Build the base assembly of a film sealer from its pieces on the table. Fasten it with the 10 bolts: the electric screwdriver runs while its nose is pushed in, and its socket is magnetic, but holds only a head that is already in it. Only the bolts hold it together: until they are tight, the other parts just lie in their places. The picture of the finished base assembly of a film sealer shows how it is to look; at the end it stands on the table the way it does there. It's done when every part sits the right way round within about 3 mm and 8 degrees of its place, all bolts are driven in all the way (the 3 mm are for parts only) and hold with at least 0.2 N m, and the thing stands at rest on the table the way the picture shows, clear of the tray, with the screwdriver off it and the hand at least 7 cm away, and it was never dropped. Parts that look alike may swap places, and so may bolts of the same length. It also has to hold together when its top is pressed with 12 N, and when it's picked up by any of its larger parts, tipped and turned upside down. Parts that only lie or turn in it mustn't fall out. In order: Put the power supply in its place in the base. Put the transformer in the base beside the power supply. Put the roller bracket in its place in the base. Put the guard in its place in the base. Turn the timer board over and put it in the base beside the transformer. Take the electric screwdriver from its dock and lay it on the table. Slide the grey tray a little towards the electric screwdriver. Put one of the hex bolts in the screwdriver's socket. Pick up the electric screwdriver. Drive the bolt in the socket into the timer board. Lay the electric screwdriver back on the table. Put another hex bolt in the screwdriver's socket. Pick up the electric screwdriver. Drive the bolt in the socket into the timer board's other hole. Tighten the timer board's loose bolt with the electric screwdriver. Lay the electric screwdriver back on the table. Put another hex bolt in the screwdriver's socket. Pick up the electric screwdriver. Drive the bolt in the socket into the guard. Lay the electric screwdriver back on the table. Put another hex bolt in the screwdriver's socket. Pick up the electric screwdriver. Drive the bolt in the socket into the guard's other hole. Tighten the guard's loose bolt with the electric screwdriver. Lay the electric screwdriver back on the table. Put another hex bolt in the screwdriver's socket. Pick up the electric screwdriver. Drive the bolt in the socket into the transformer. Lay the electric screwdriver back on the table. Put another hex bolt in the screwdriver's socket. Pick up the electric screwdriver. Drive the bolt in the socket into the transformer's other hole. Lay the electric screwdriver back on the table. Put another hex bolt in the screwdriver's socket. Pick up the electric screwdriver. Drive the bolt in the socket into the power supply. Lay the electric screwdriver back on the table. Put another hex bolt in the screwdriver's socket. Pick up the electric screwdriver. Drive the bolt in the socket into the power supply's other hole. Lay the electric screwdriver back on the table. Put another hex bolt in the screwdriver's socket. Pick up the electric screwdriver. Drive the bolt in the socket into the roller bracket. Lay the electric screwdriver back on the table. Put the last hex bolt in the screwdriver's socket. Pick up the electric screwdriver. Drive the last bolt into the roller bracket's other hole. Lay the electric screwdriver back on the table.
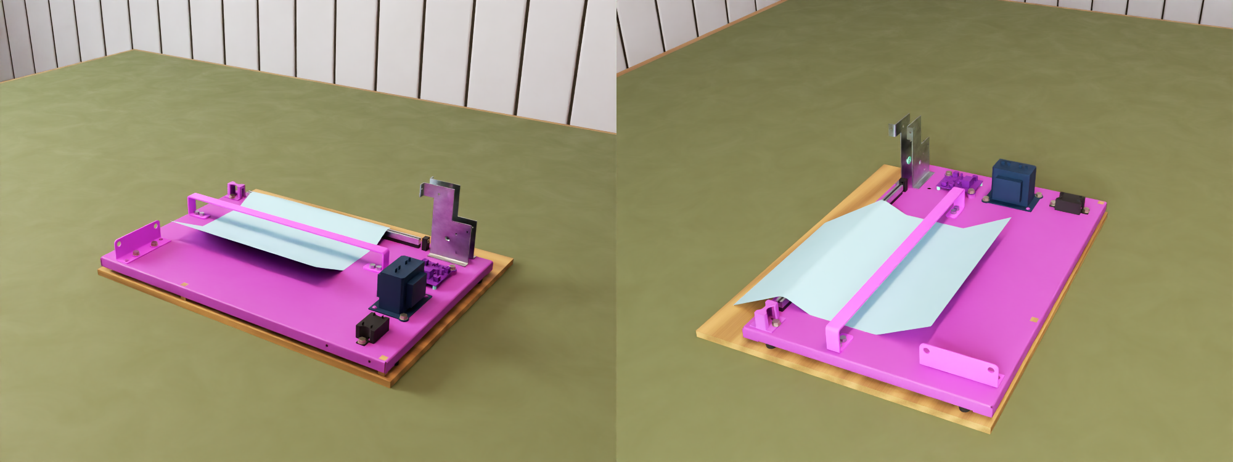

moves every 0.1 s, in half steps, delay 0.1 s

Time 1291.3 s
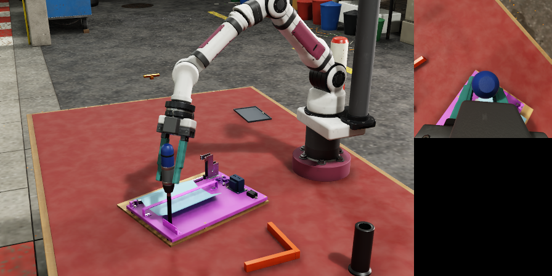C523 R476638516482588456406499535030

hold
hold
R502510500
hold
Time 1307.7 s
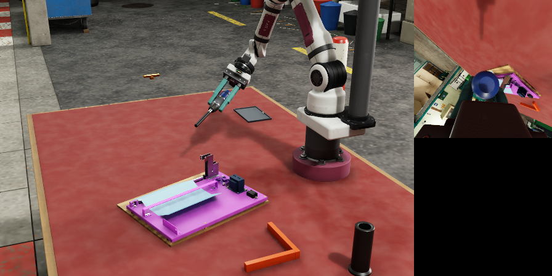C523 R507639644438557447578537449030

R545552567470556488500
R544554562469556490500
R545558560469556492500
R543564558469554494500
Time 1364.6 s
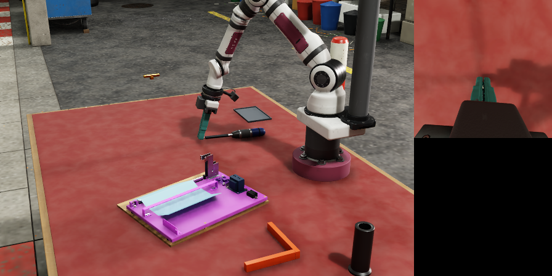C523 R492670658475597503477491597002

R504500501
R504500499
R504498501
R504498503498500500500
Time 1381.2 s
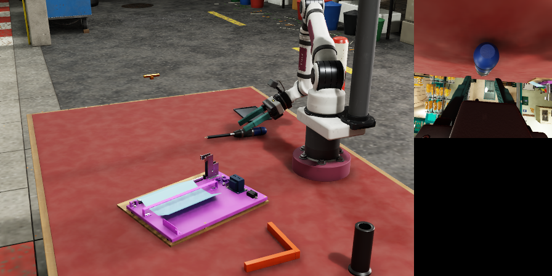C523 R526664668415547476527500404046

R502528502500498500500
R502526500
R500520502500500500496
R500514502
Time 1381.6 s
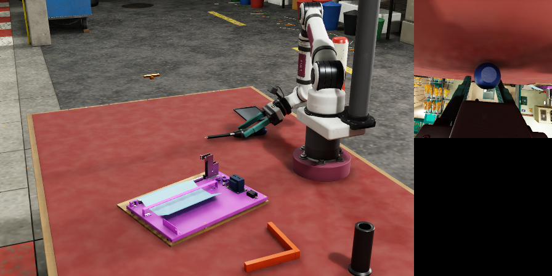C523 R526669668415546475528500404046

R500508502
R500504500
hold
hold
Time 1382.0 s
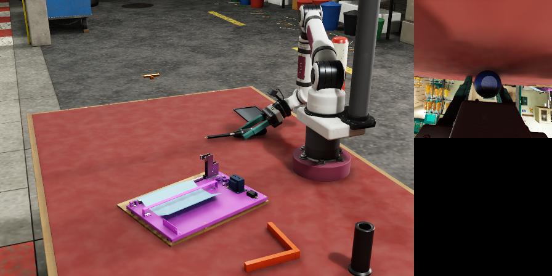C523 R526671668415547475528500404042

R500500500500500500460
R500500500500500500460
R500500502500500500470
hold
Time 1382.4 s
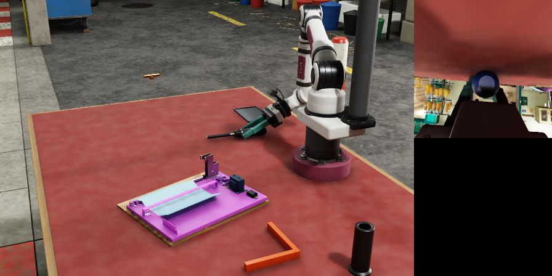C523 R526671668415547475528500404030

hold
hold
R500500500
hold
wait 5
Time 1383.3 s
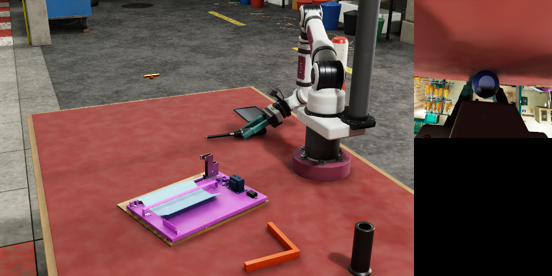C523 R526671668415547476528500404030

hold
hold
hold
hold
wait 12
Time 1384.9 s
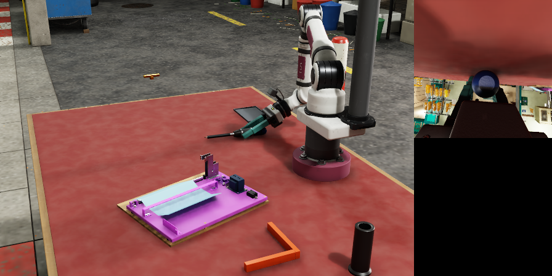C523 R526671668415547476528500404030

R500498500
R500492500
R500484500
R498474498502498500500
R493462494504492501500
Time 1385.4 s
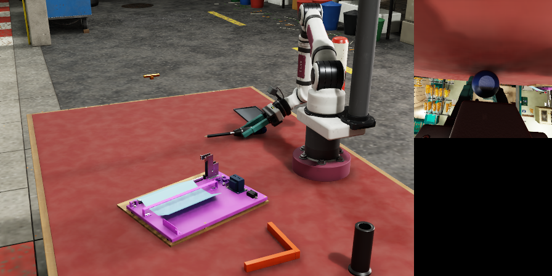C523 R526668668415547476528501404030

R486448487508484500500
R479438475514476501500
R469434461520466502500
R461434451524456505500
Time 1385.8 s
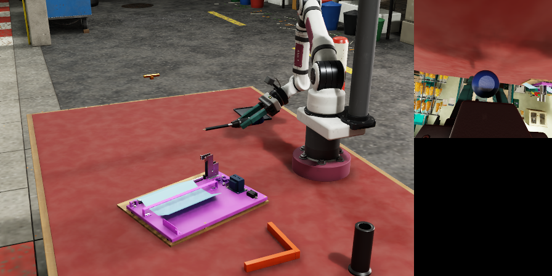C523 R523657664419550469541508409030

R452434443525450505500
R449438440527446506500
R450444437529444508500
R453448433531444510500
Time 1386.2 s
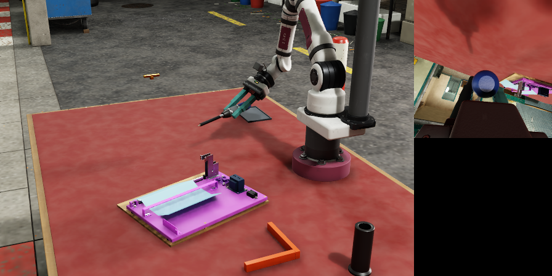C523 R513644652434557452570525434030

R455448430528446512500
R458448428528444514500
R458450426528444514500
R457454424525444515500
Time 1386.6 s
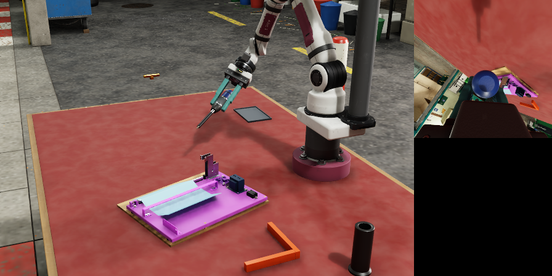C523 R503633636452565442587542474030

R457456422525444517500
R457460422525444517500
R458466418525444519500
R462472415522444521500
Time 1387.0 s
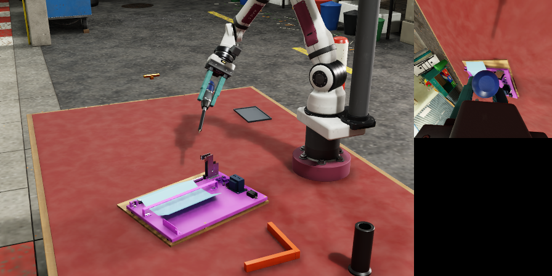C523 R495625619469573439583551520030

R467474414522444521500
R467474412520444522500
R466478407520444522500
R468482406519444524500
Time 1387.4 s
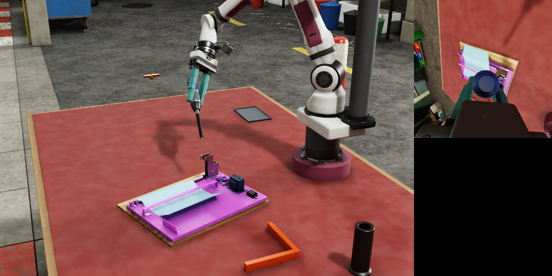C523 R488620601483580443559555559030

R473482405517444526500
R475484405515444526500
R477490403515444526500
R479496402515444528500
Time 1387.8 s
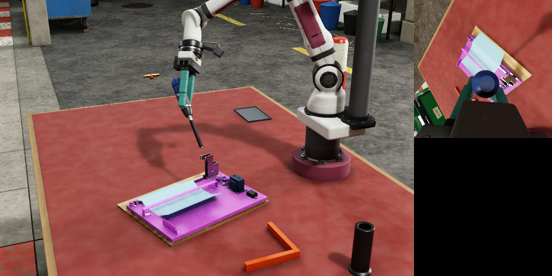C523 R482617578492586450514550585030

R484496401512444529500
R486496399510444529500
R488496401510444529500
R490500402510444531500
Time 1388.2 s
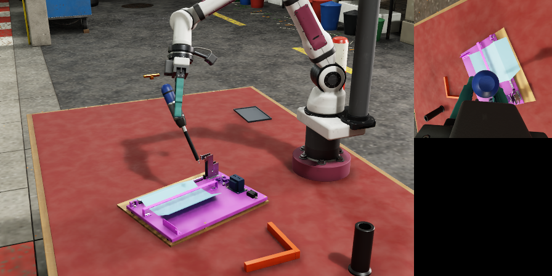C523 R479616560493589456474541587030

R492506400508444530500
R494510399506444532500
R498512400506444532500
R504518403504446531500
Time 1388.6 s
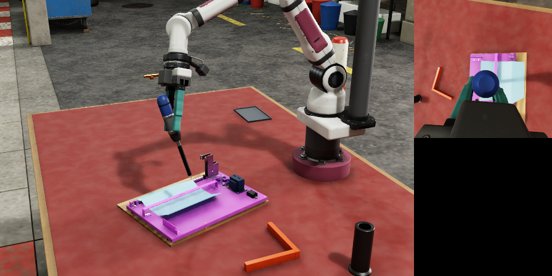C523 R478618536490591459430522568030

R505524405504448531500
R508532414502454529500
R509538428501460523500
R509538445501470516500
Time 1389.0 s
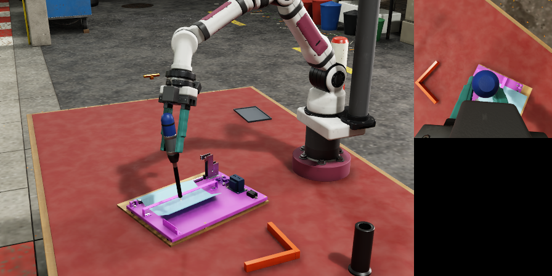C523 R479624520486590458410506543030

R508534461500480512500
R505528476498488508500
R500520490
R498512498
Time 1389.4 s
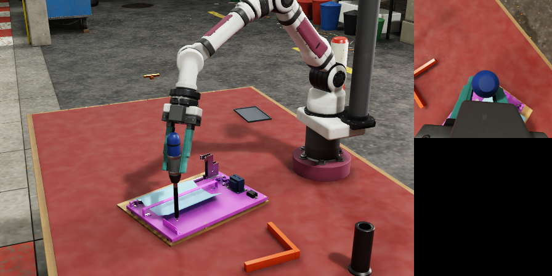C523 R480631513484589456405499531030

hold
R500500500
hold
hold
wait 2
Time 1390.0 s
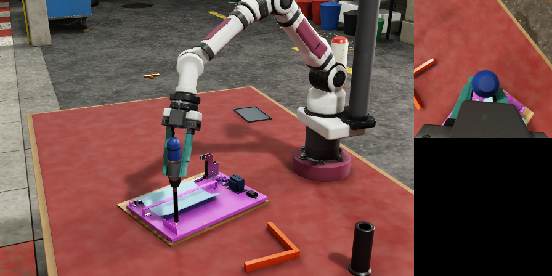C523 R480632512484588456405499531030

hold
hold
hold
hold
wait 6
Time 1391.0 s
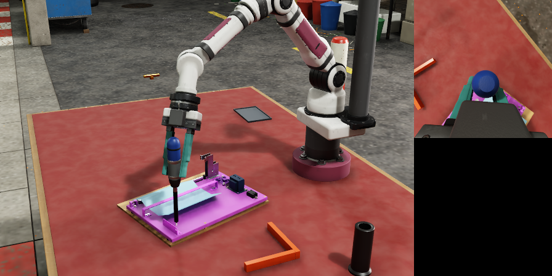C523 R480632512484588456405499531030

hold
hold
hold
hold
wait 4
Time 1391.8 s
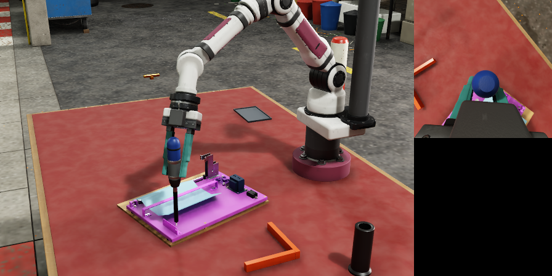C523 R480632512484588456405499531030

hold
hold
hold
hold
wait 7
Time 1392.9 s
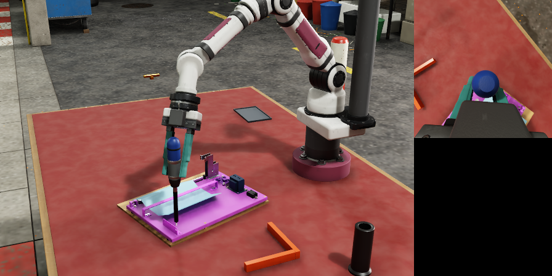C523 R480632512484588456405499531030

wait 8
R500500500
R498504500
R498506498
R498508498
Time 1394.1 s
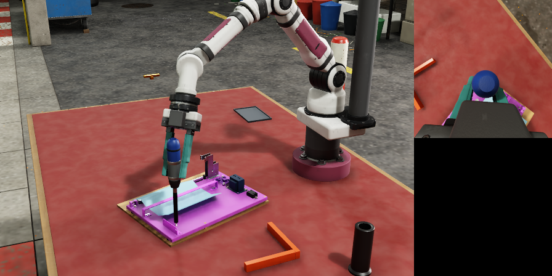C523 R480633512484589456405499531030

R499510496
R498508498
R500504500
hold
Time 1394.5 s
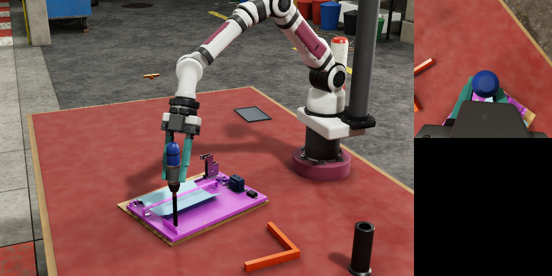C523 R480635512484589456405499531030

R500500500
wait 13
R500500500
R500502500
R498504500
R498504500
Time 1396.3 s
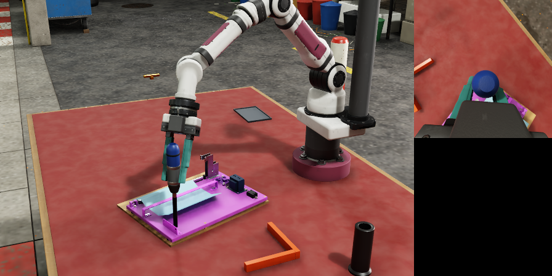C523 R480635512484589456405499531030

hold
hold
hold
hold
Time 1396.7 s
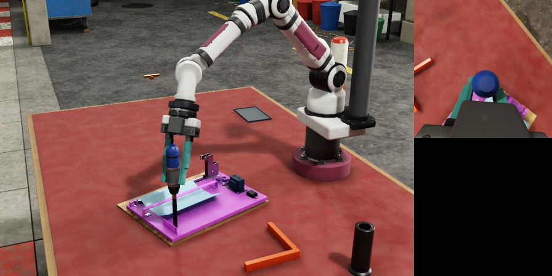C523 R480636512485589456405499531030

hold
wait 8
R502500500
R506502499
hold
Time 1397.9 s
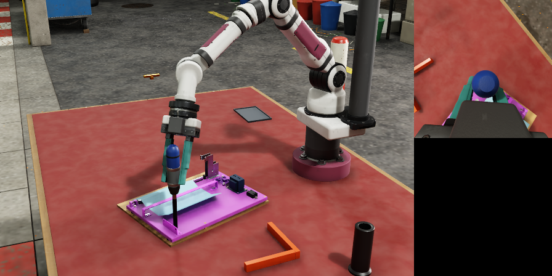C523 R480636512484588456405498531030

R504502501
hold
hold
hold
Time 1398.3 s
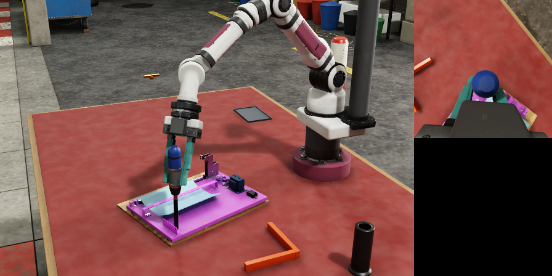C523 R481636512484588456405498531030

R500502500
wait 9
R500502500
R500502502
R497502504
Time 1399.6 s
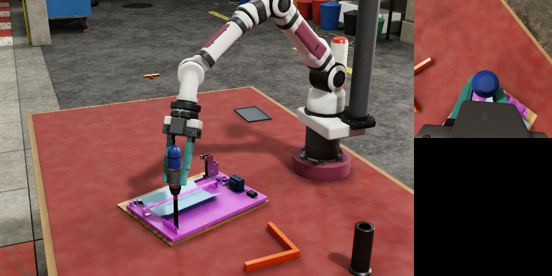C523 R480636512484588456405498531030

hold
hold
R498502500
hold
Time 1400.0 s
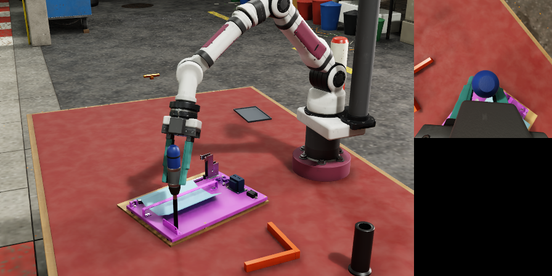C523 R480636512485588456405499531030

R498502500
R498502500
hold
R500502500
hold
R502502498
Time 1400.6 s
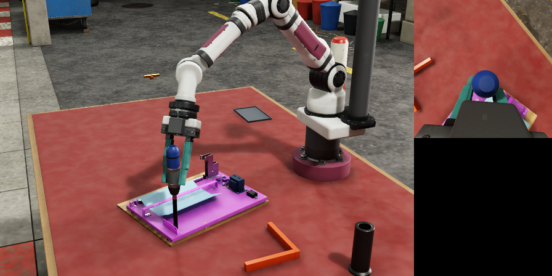C523 R480636512485588456405499531030

hold
R502502498
R502502498
R504502499
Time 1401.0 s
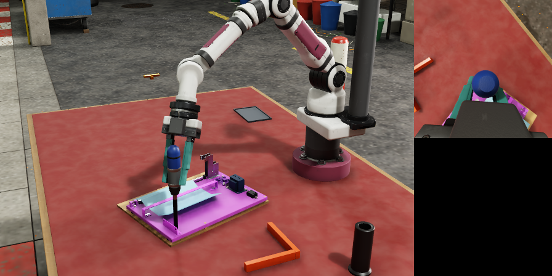C523 R480637512484588456405498531030

hold
R500500500
hold
R498502502
